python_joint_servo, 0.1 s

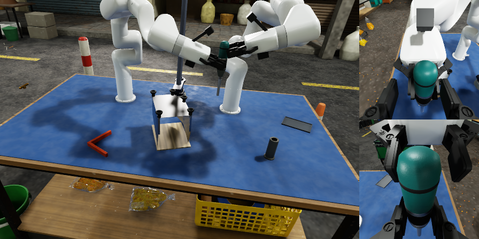R joints 27 12 20 98 79 40 -97, 462 218 416, -1 95 -33, 100 0 -1, 34. L joints 54 -20 -65 109 51 93 -101, 471 261 469, 0 -94 -34, -100 0 0, 62. Camera 1356 196 705, -84 -11 -53, -15 99 4
right.servo_j([0.463, 0.205, 0.349, 1.713, 1.372, 0.706, -1.695])
right.gripper.move(0.034)
left.servo_j([0.950, -0.355, -1.140, 1.896, 0.884, 1.618, -1.761])
left.gripper.move(0.062)

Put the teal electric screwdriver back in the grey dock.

right.servo_j([0.479, 0.246, 0.353, 1.664, 1.356, 0.680, -1.683])
right.gripper.move(0.024)
left.servo_j([0.950, -0.355, -1.141, 1.896, 0.884, 1.619, -1.762])
